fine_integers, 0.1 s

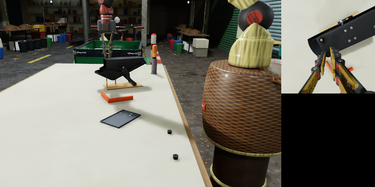R 679 -318 204, 0 0 -100, -100 0 0, 13. Base. Camera 461 969 400, 2 -95 -31, -100 -3 1
67942,-31784,20389,-22248,22179,61,1283,0,0,0

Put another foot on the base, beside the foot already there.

67863,-31682,19818,-22249,22180,63,800,-3,8,0
